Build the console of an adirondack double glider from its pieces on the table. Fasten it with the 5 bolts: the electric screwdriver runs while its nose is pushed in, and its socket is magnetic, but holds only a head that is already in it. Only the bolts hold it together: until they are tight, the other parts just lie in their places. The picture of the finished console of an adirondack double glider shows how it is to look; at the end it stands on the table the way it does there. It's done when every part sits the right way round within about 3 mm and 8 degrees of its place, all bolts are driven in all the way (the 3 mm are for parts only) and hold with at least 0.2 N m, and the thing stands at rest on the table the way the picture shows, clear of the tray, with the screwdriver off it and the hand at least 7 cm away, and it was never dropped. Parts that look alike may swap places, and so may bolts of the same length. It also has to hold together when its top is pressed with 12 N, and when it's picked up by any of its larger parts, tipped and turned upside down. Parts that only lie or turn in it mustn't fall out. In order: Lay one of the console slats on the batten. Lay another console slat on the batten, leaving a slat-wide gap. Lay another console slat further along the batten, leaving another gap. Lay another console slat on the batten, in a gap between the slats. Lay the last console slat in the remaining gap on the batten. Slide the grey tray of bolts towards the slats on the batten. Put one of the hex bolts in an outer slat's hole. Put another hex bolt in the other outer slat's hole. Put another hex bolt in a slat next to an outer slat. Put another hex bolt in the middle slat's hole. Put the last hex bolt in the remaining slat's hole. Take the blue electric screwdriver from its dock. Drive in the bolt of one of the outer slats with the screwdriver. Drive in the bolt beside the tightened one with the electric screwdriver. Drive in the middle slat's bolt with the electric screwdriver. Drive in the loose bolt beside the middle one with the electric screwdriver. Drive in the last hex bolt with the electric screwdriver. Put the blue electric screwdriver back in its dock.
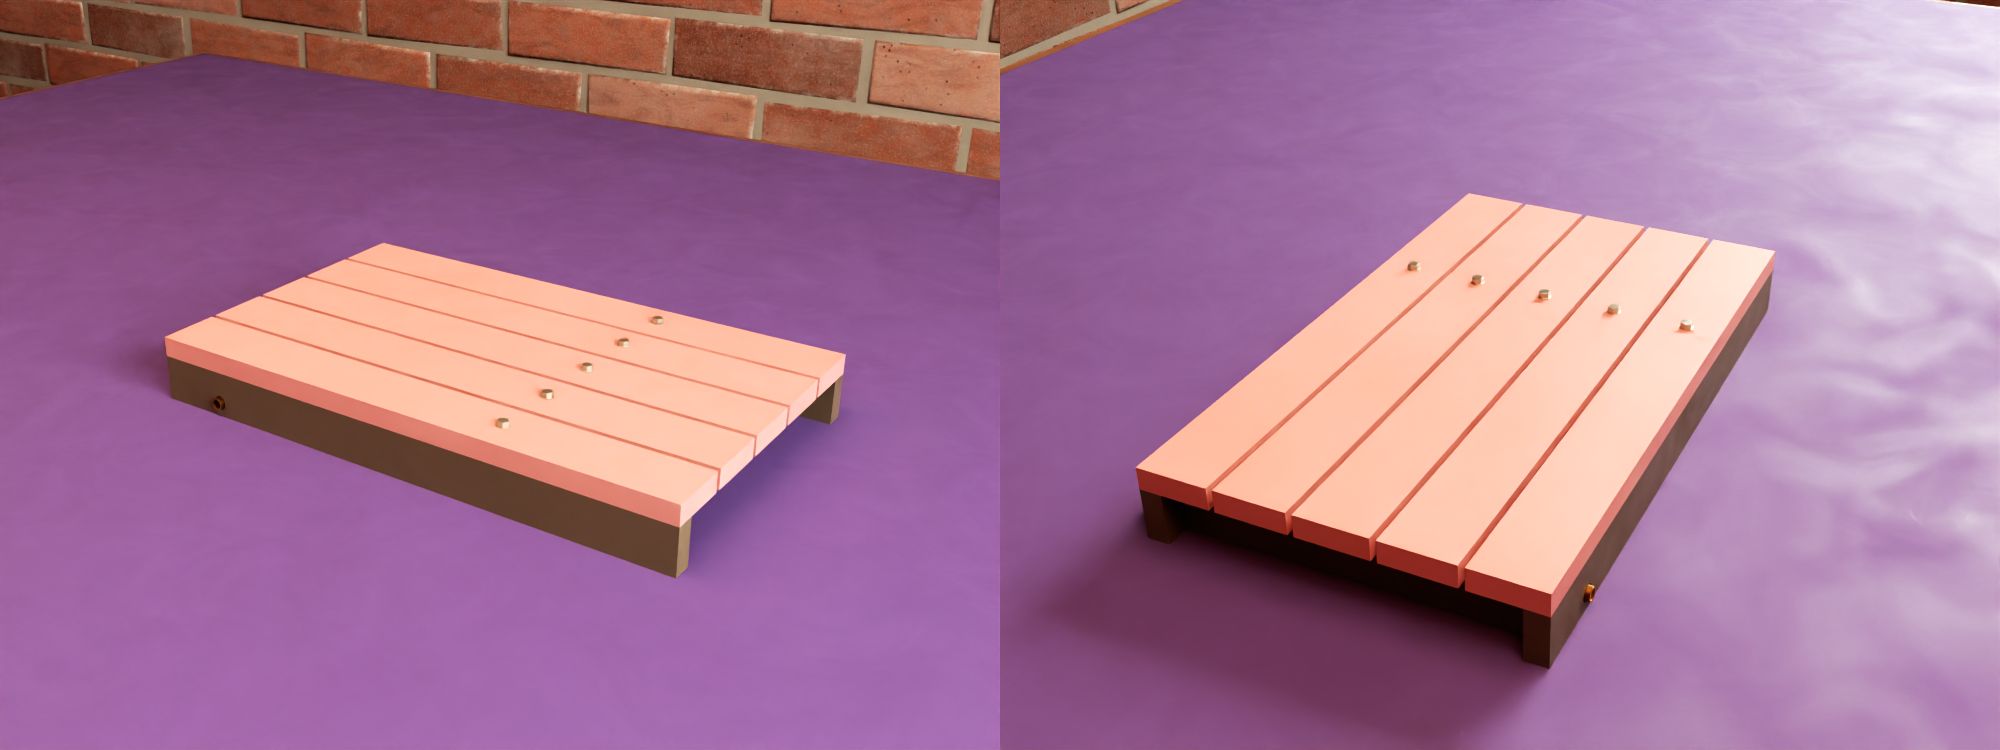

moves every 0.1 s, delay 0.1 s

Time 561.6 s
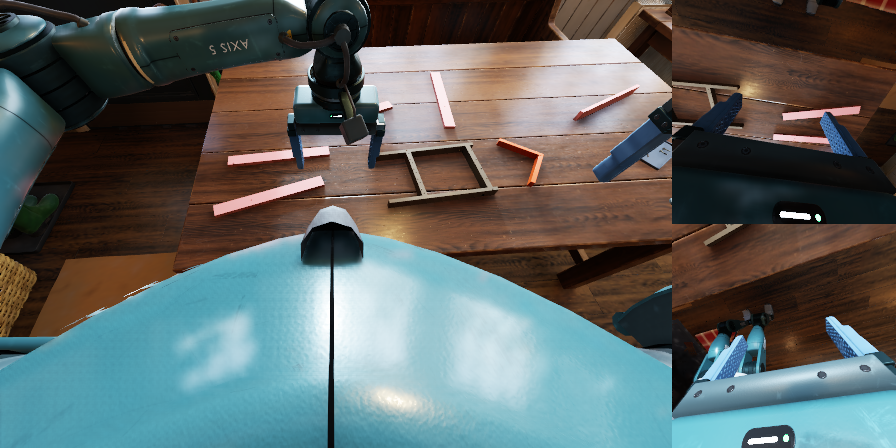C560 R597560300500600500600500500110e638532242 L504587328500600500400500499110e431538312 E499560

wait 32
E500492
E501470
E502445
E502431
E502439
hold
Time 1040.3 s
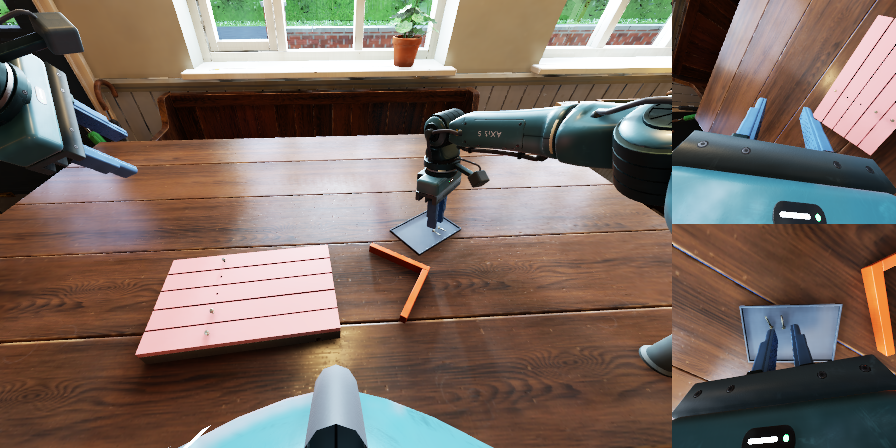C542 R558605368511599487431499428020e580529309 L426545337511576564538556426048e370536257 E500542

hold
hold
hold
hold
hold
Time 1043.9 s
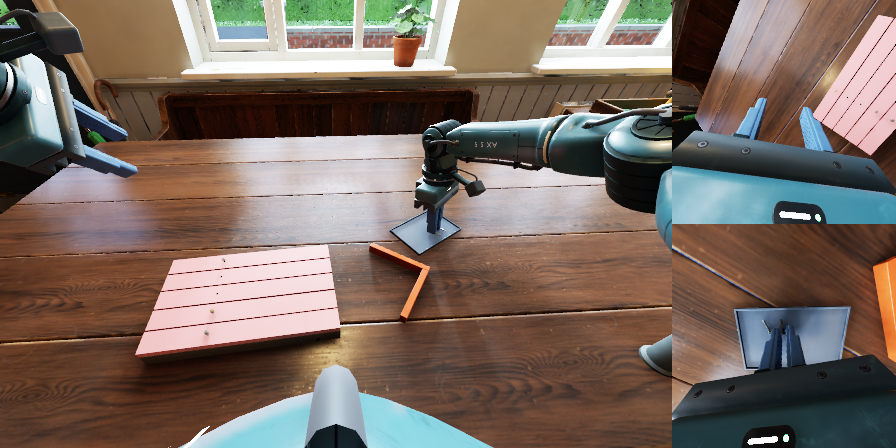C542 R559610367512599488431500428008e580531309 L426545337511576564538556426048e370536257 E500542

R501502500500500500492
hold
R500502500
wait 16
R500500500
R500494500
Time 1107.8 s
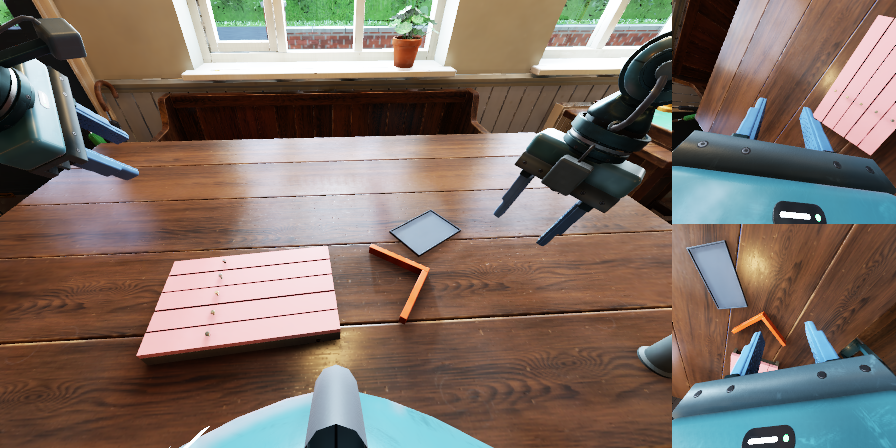C542 R576568325487599507565514425057e629529264 L426546337511576564538556426048e369536257 E500542

R556487497507498487500
R555487498507499487500
R553487498507499488500
R555488497507499488500
R556489497507499487500
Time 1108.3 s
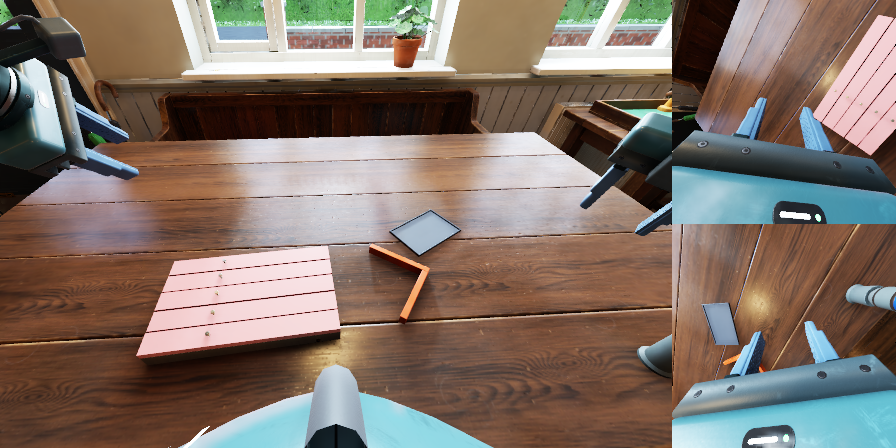C542 R606561324508597521569509428057e634534250 L426546337511576564538556426048e369536257 E500542

R554490499506498487500
R553490502506498488500
R552490502507499488500
R549489500507499488500
R538490499505499491500
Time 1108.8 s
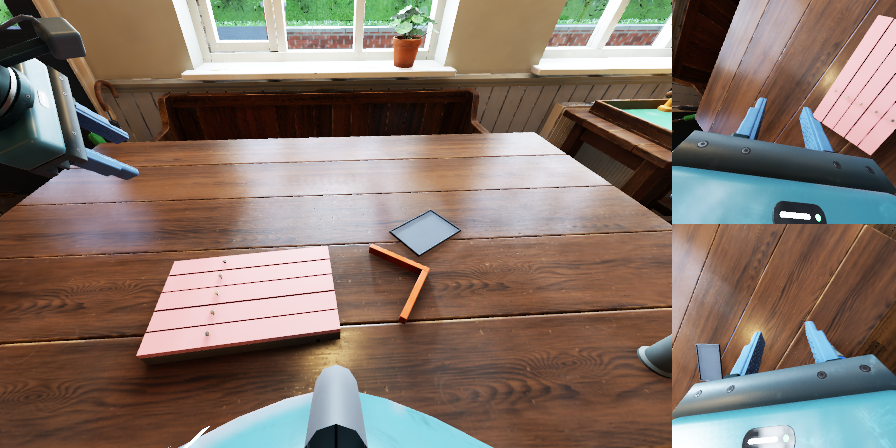C542 R634555324529590533573502431057e636538239 L426546337511576564538556426048e369536257 E500542

R525494500503499494500
R513498501
R504499501501500499500
hold
hold
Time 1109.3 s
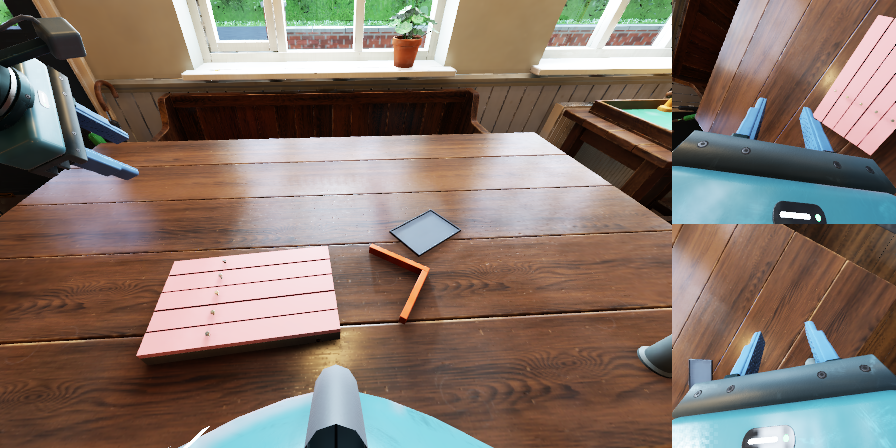C542 R641553324533587536573500432057e636539237 L426546337511576564538556426048e369536257 E500542

hold
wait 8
B495502500
B484508500
B471514500
B459520500
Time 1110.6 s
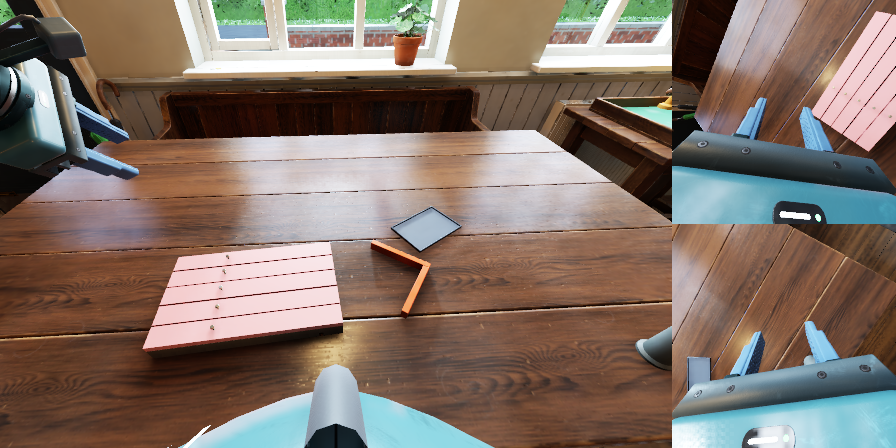C542 R639552319533587536573500431057e633537232 L424544333511577563537556426048e366534254 E500542

B451523500
B449524500
B452523501
B457521501
B467516500
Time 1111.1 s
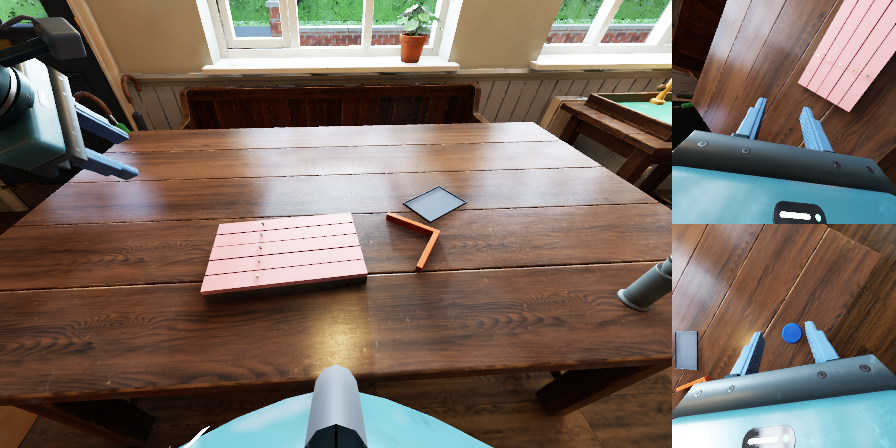C542 R640554319533587536573500432057e635540233 L425547332511576564538556426048e368537252 E500542

B480509500
hold
hold
hold
hold
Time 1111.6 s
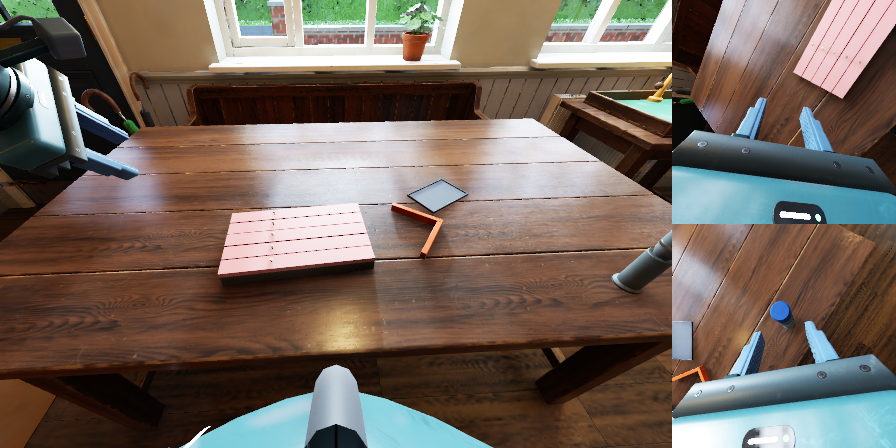C542 R639551326533587536573500431057e633536239 L424543340511577563538556426048e367533261 E500542

hold
hold
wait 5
R501503502
R502508504
R505515507500501499500
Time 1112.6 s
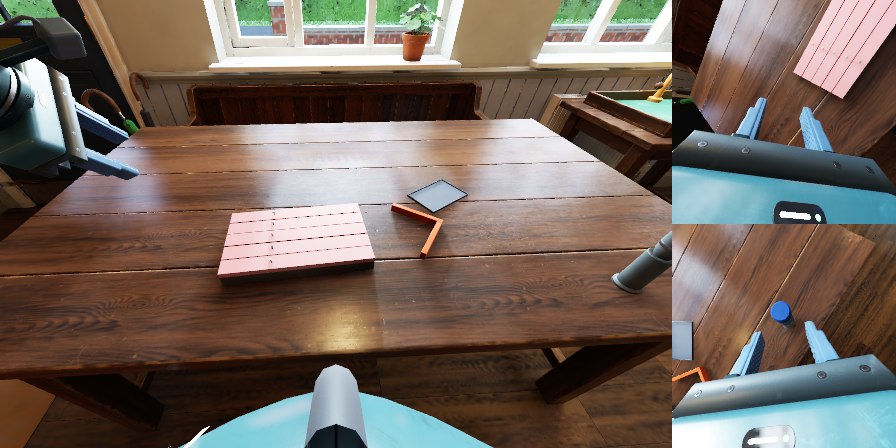C542 R639552326533587536573501431057e633536239 L424543340511576563538556426048e367533261 E500542

R509522510
R510522510
R508517507
R504511503
R501504501
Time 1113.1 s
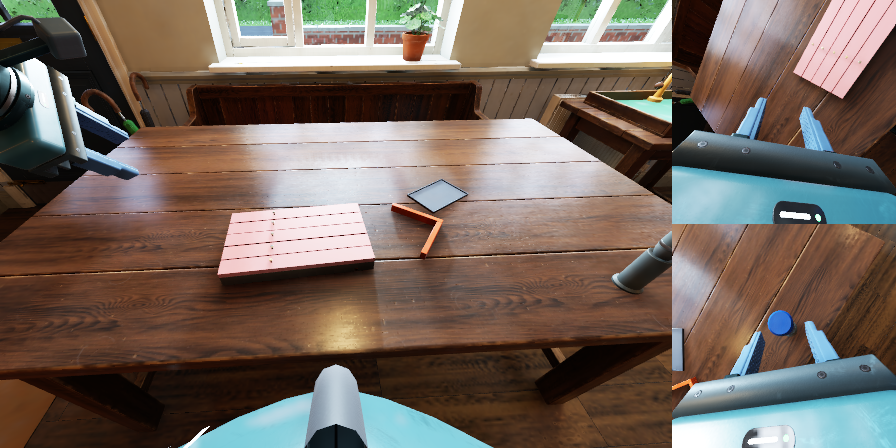C542 R643562330534587536572500431057e633536239 L424543340511576563538556426048e367533261 E500542

hold
hold
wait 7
R502502501
R504506504
R505509506
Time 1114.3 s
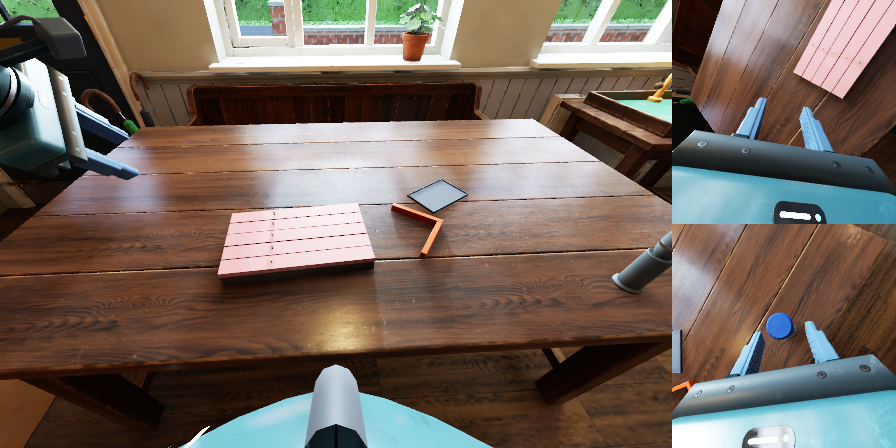C542 R644563331535587536572500431057e633536239 L424543340511576563538556426048e367533261 E500542

R505511507
R505512507
R505513506
R504512505
R504511504
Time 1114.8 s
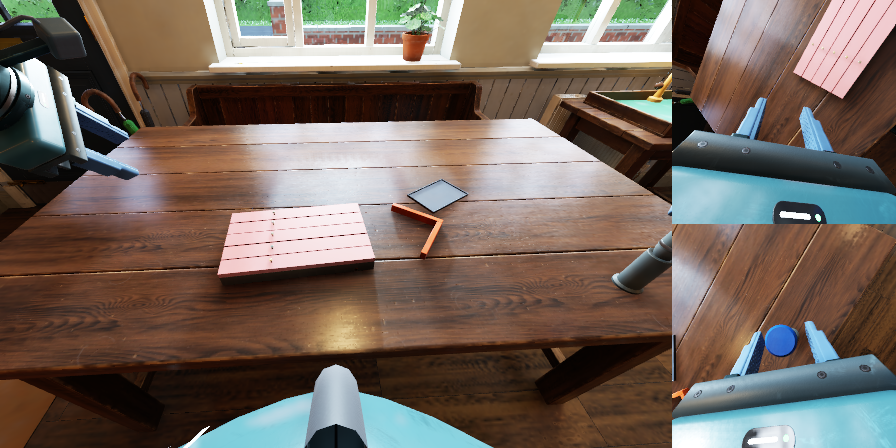C542 R647570334535587536572500431057e633536241 L424543340511576563538556426048e367533261 E500542

R503507503
R501503501
hold
R500500500500500500463
hold
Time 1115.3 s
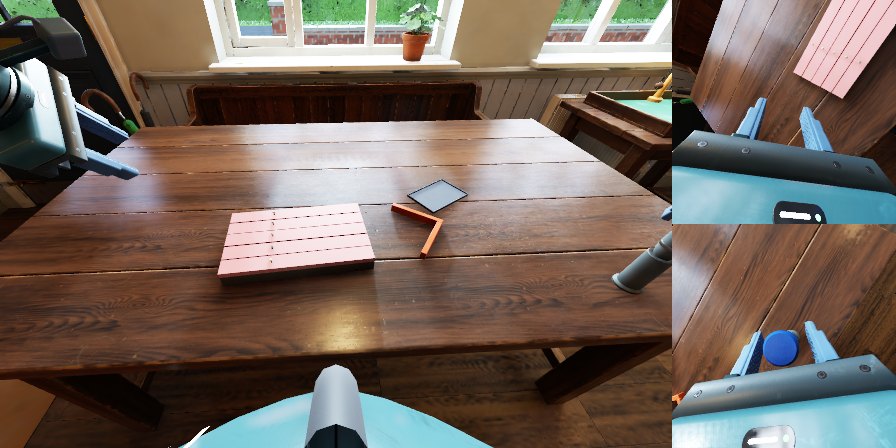C542 R648572335535587536572500431055e633536242 L424543340511576563538556426048e367533261 E500542

hold
hold
hold
hold
hold
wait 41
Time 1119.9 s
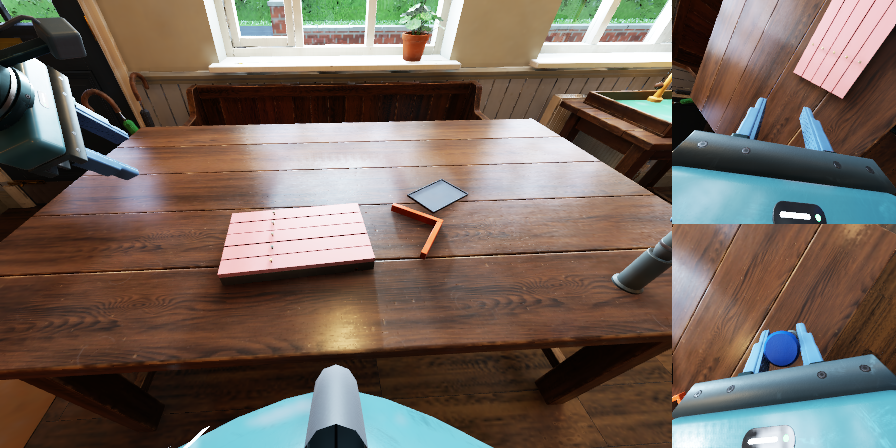C542 R648572335534587536572500431034e633536242 L424543340511576563538556426048e367533261 E500542

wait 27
R500498500
R500492500
R500485500
R499479500
R499476500
R500471500
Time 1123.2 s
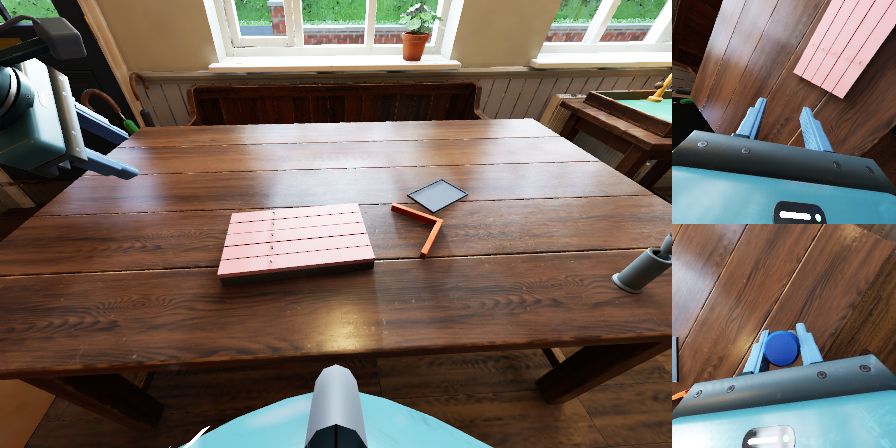C542 R648564335534587536572500431034e633535243 L424543340511577563538556426048e367533261 E500542

R500465500
R500462501
R496463502500499500500
R485470502500497500500
R473477503499494500500
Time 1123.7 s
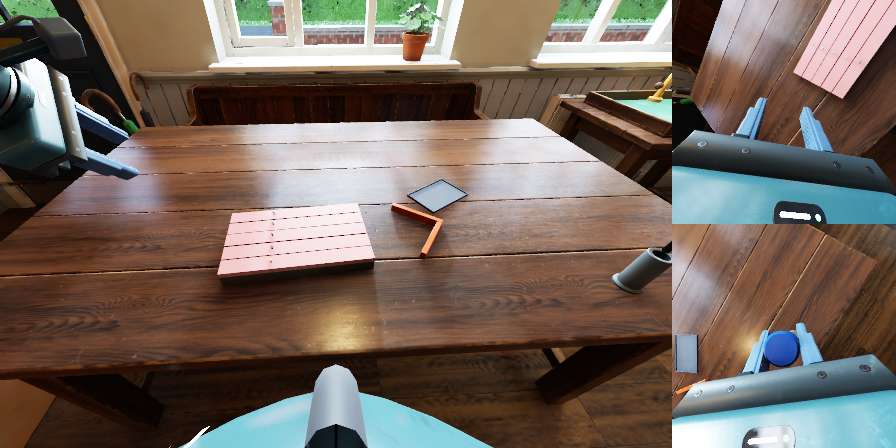C542 R645546336533587536574500432034e632532249 L424543340511576563538556426048e367533261 E500542

R458487503499491500500
R449495502499489501500
R445498502498488501500e498493508
R444498503498488501500
R445500502498488501500
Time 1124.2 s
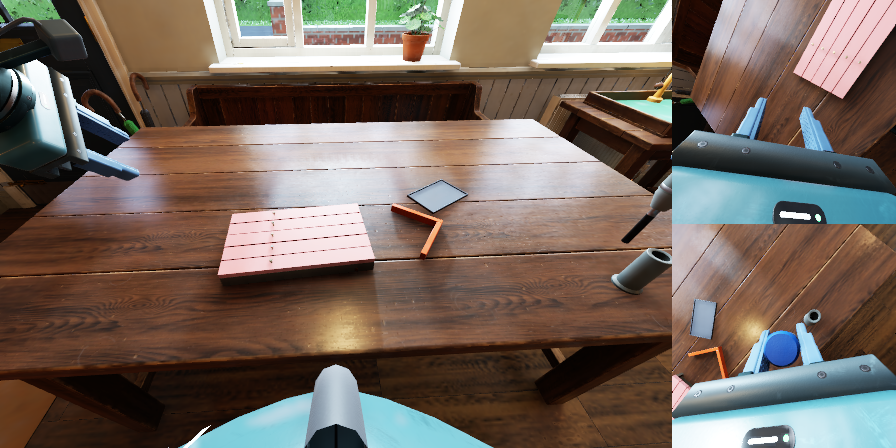C542 R618542337525588540586499448034e631529255 L424543340511576564538556426048e367533260 E500542

R446503500498488501500
R445504501498487501500e494492516
R444503501498487501500
R443501501498488501500
R443501500498488501500
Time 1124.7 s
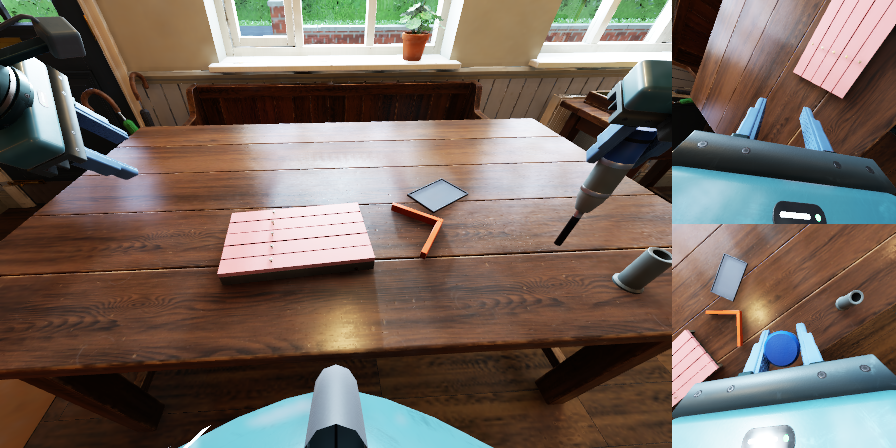C542 R588543338514590541595499470034e627524265 L424543340511577563538556426048e367533261 E500542

R444500500498488501500
R444499500499488501500e484487527
R447499502499488501500
R447499502499488501500
R447498503500488501500
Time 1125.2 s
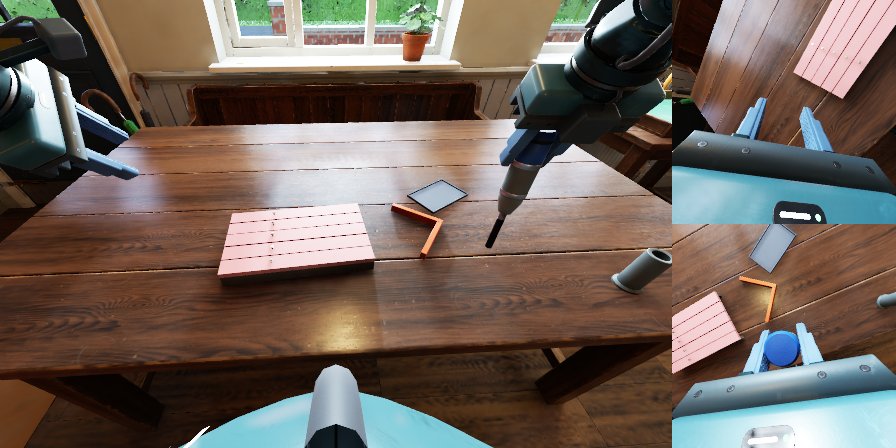C542 R558544339504591541600499492034e617519280 L424543340511576563538556426048e367533261 E500542

R444497503501488501500e474488528
R445498503501488501500
R447499503501488501500
R449500502502488501500
R449501502502488501500e470493521
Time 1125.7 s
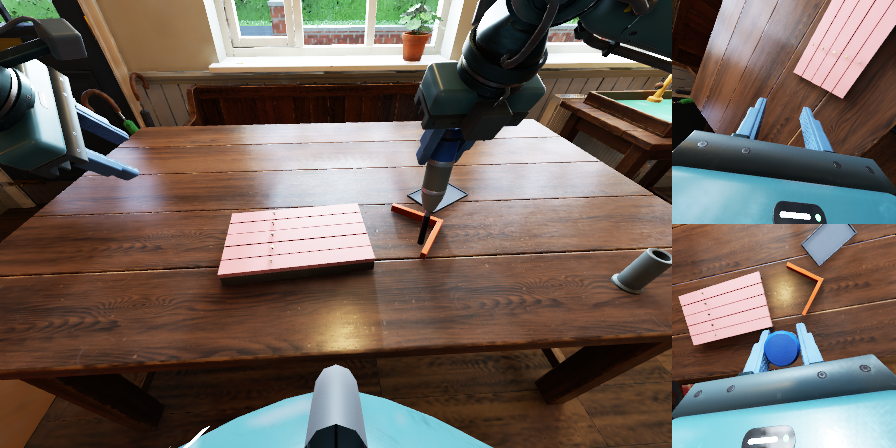C542 R529544340493590542599500515034e602514295 L424543340511577563538556426048e367533261 E500542

R446502502502487501500
R445502502502487501500
R446501503502488501500
R446500503502488501500
R445500502502488500500
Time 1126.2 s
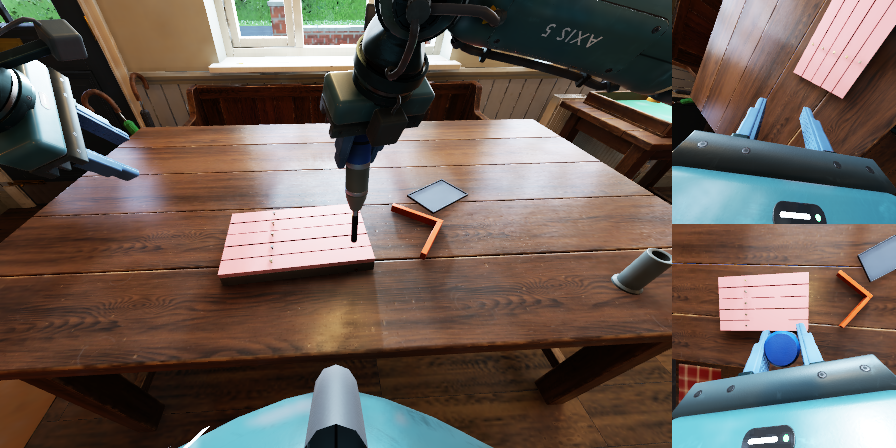C542 R499546342482589542593501537034e581512306 L424543340511577563538556426048e367533261 E500542

R445500501502488501500
R446500501502488501500
R449502501502488501500
R453506502502490501500
R464512503502492501500
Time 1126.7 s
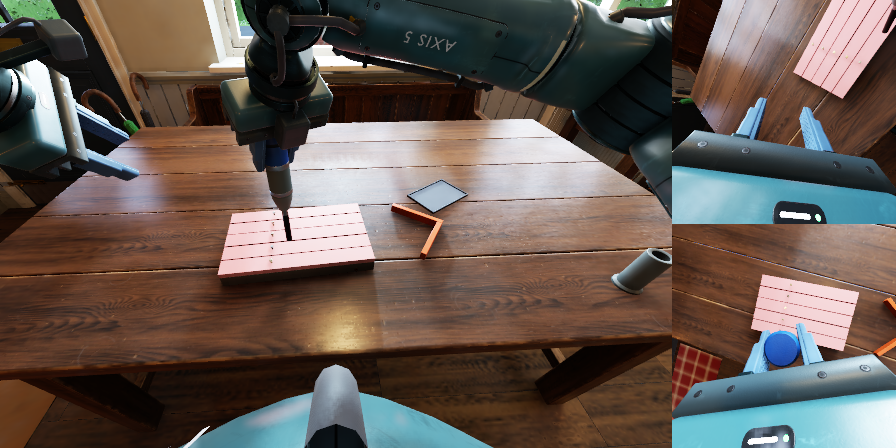C542 R470547342472587540583500556034e559513311 L424543340511577563538556426048e367533261 E500542

R478520501501495500500
R491524500
R498521500
R500514500
R501507500
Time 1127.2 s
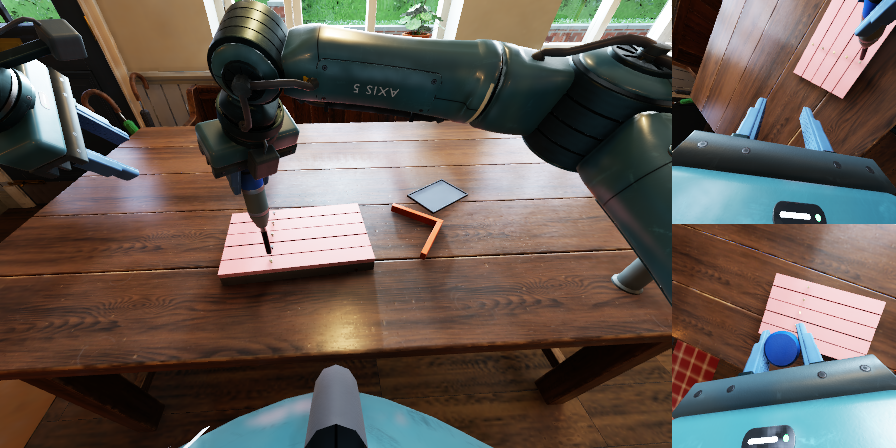C542 R464558343471587539580500560034e554518313 L424543340511576563538556426048e367533260 E500542

R501501500
hold
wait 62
R500500500
R499503501
R498506502
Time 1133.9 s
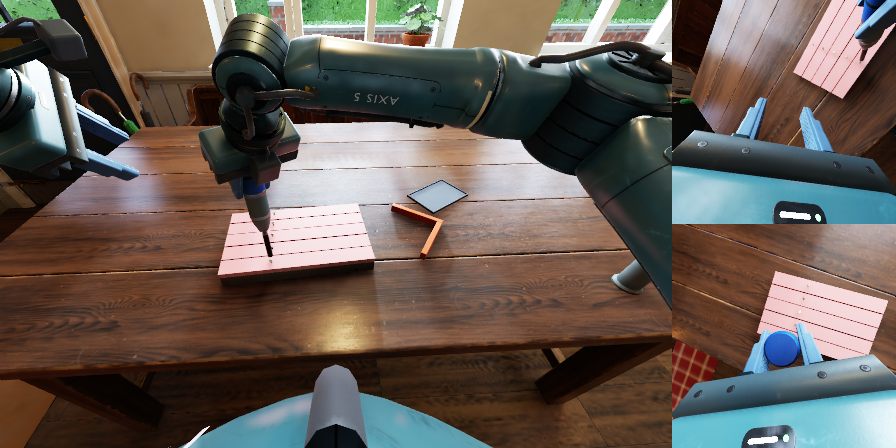C542 R464559343471587539580500560034e554519313 L424543340511576563538556426048e367533260 E500542

R499506501500499500500
R500505500
R501504499
R500503499
R500503499
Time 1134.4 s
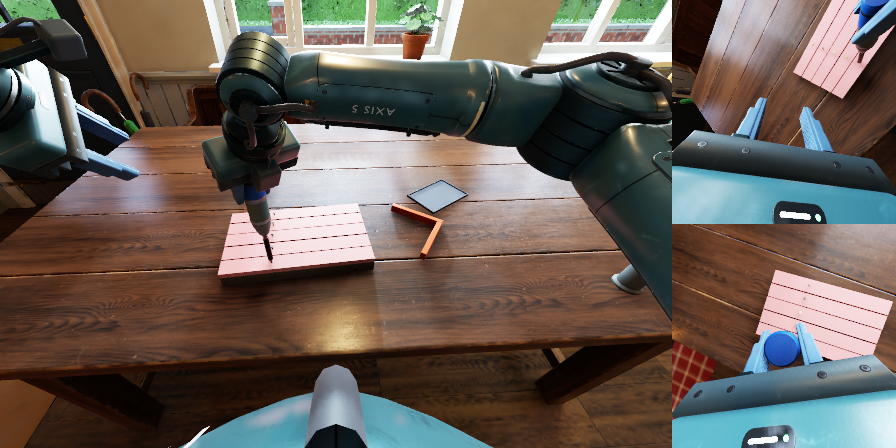C542 R464562343470587539580500560034e554520313 L424543340511576563538556426048e367533260 E500542

hold
R500503500
R500503500
hold
hold
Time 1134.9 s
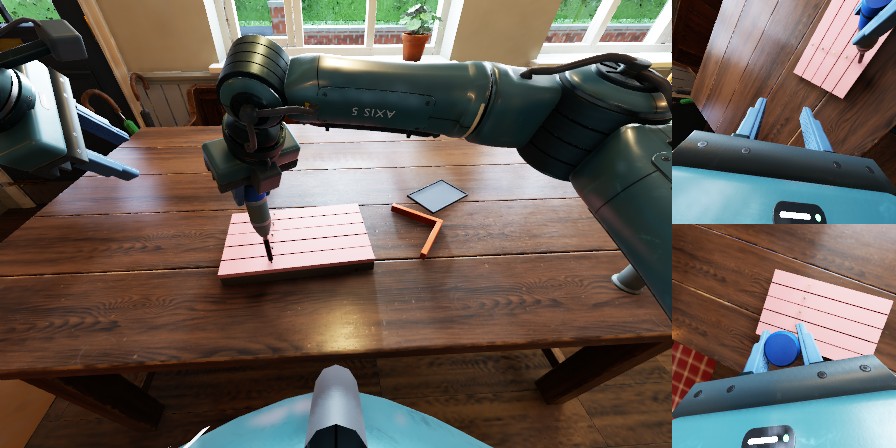C542 R464562343470587539580500560034e554521313 L424543340511576563538556426048e367533261 E500542

hold
R500504500
hold
R500504500
R500505500
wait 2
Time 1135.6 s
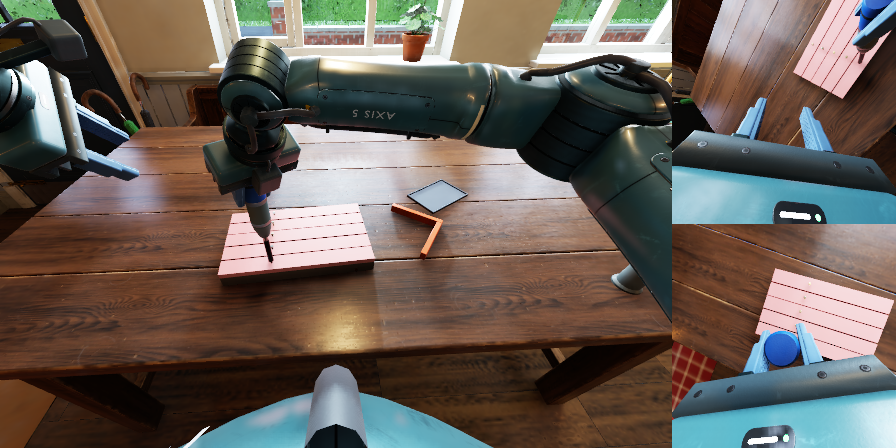C542 R464563343470587539580500560034e555521313 L424543340511576563538556426048e367533261 E500542

R500504500
hold
hold
R500505500
hold
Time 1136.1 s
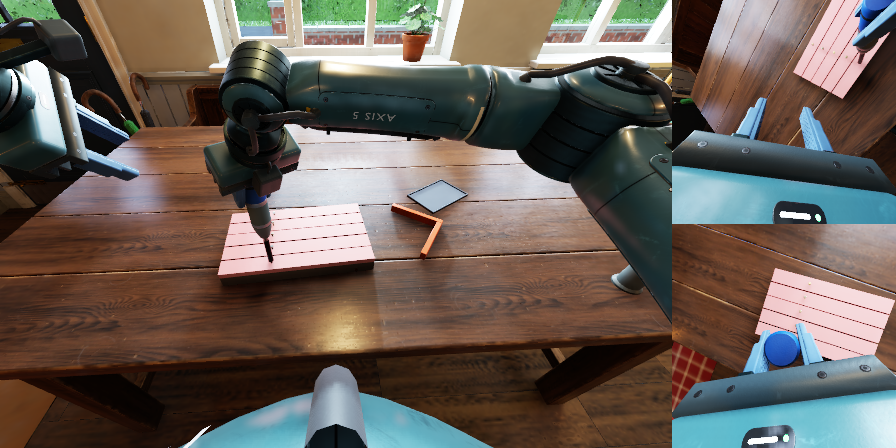C542 R464563343470587539580500560034e555521313 L424543340511576563538556426048e367533261 E500542

hold
hold
R500505501
hold
R500505500
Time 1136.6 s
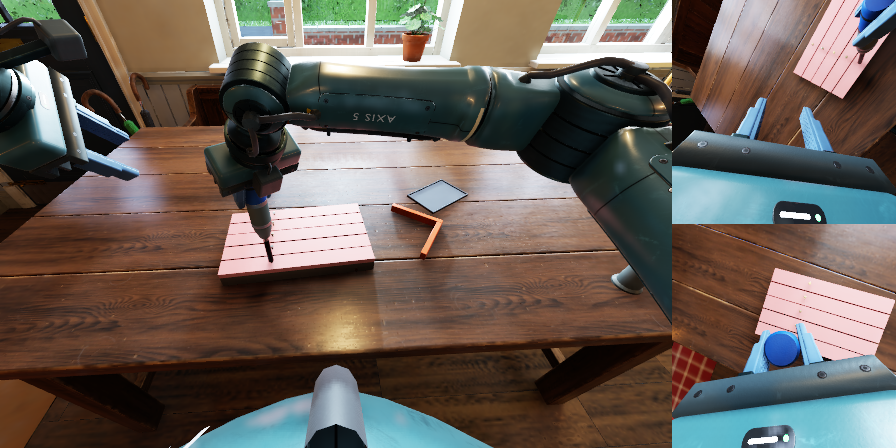C542 R464564343470587539580500560034e555521314 L424543340511576564538556426048e367533261 E500542

hold
R500505500
hold
hold
hold
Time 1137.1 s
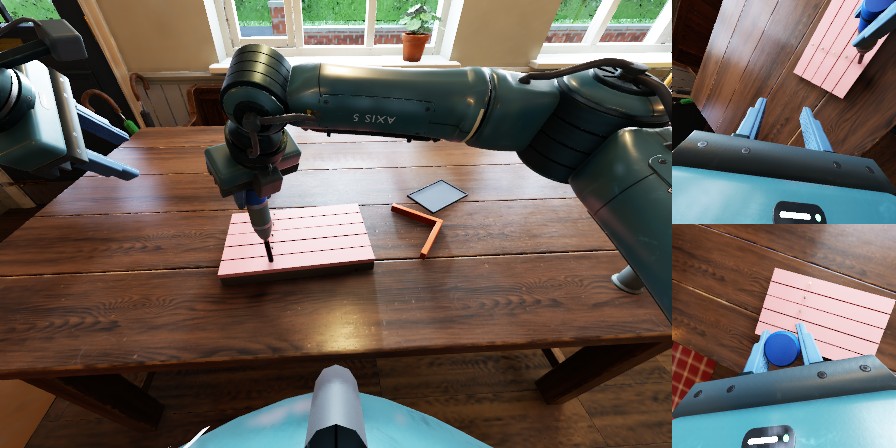C542 R464564343470587539580500560034e555521314 L424543340511576563538556426048e367533261 E500542

hold
hold
hold
R500505500
hold
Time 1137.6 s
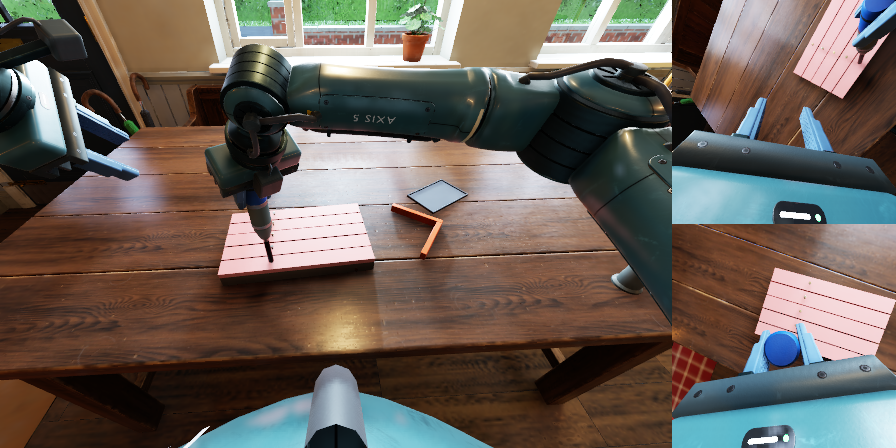C542 R464564343470587539580500560034e555521314 L424543340511576563538556426048e367533261 E500542

hold
R500505501
R500506501
hold
R500505500
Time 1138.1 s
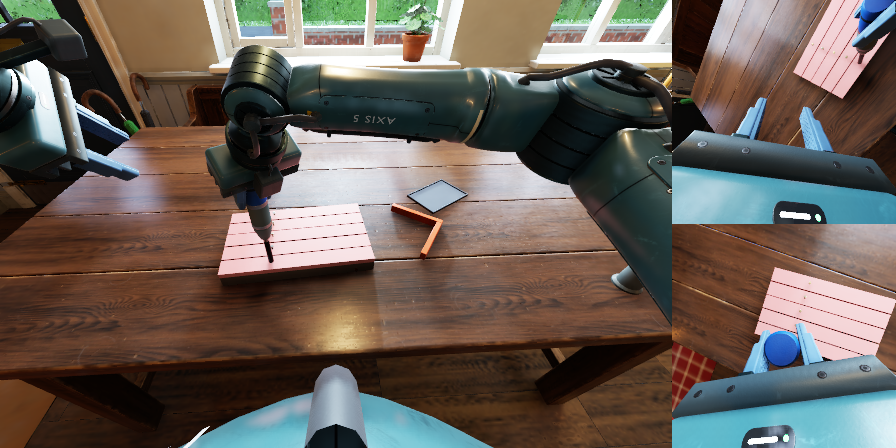C542 R464564343470587539580500560034e555522314 L424543340511576564538556426048e367533261 E500542

hold
hold
hold
R500506500
hold
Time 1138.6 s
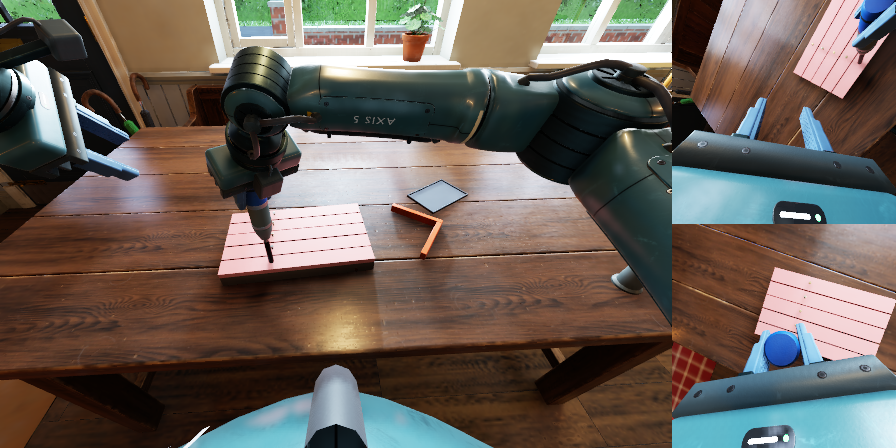C542 R464564343470587539580500560034e555522314 L424543340511576564538556426048e367533261 E500542

hold
hold
hold
hold
hold
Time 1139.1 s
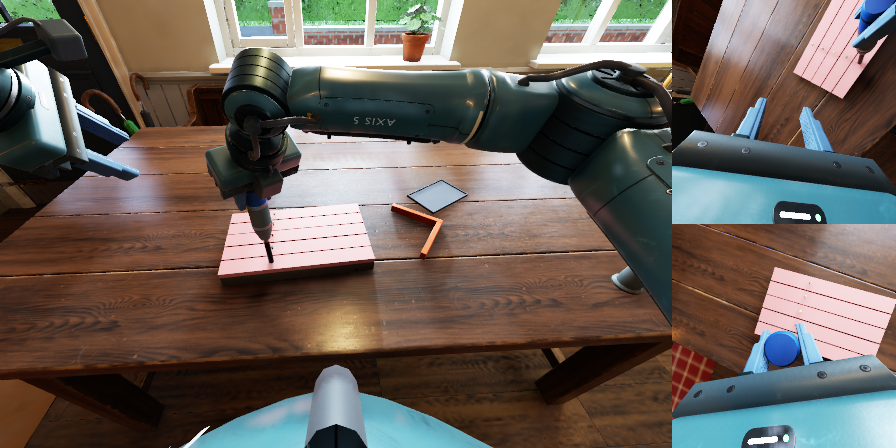C542 R464565343470587539580500560034e555522314 L424543340511576564538556426048e367533261 E500542

hold
R500506501
hold
hold
hold
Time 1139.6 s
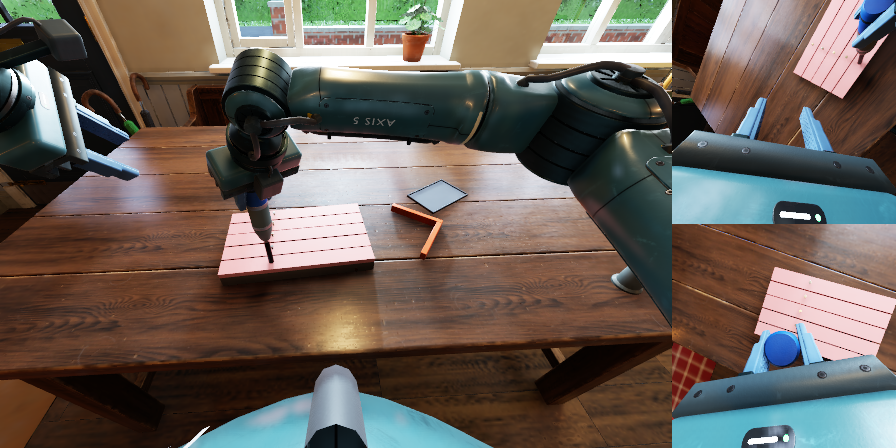C542 R464565343470587539580500560034e555522314 L424543340511576564538556426048e367533261 E500542

hold
hold
hold
hold
R500506500
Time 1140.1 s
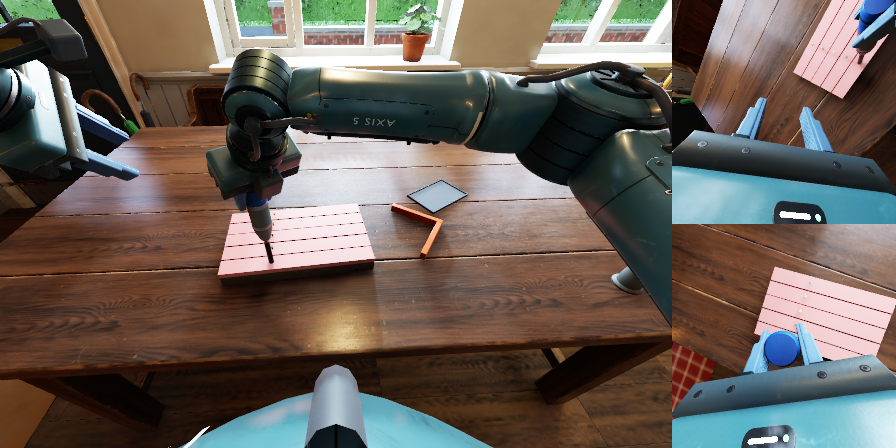C542 R464565343470587539580500560034e555522314 L424543340511576564538556426048e367533261 E500542

hold
hold
hold
hold
hold
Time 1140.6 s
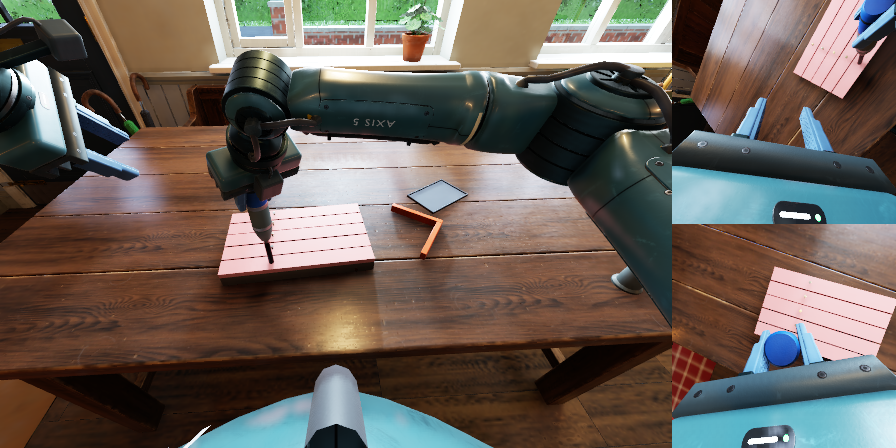C542 R464565343470587539580500560034e555522314 L424543340511576564538556426048e367533261 E500542

hold
R500506500
hold
hold
hold
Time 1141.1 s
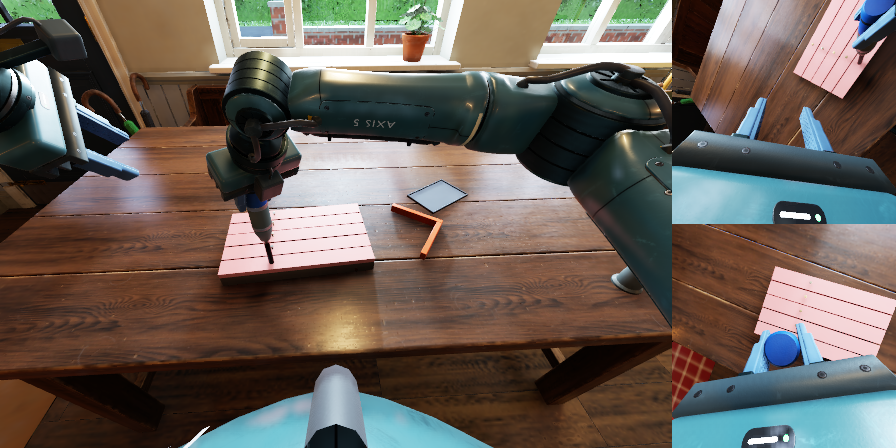C542 R464565343470587539579500561034e555522314 L424543340511576564538556426048e367533261 E500542

hold
hold
hold
hold
hold
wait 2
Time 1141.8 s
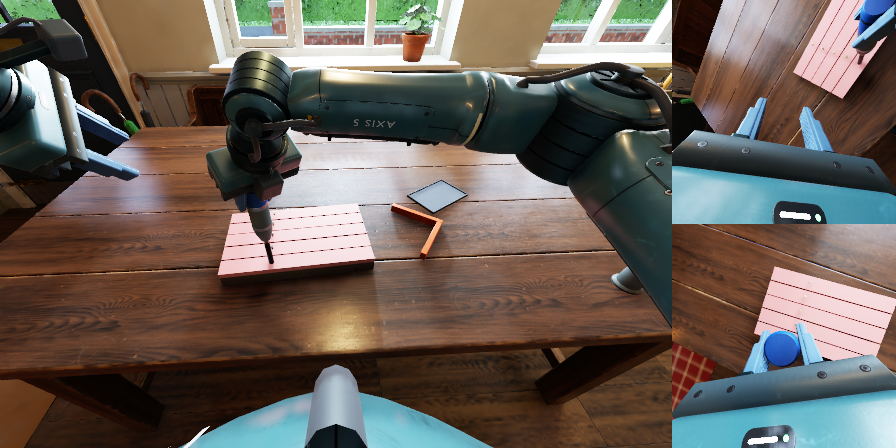C542 R464565343470587539580500560034e555522314 L424543340511576564538556426048e367533261 E500542

hold
hold
hold
hold
hold
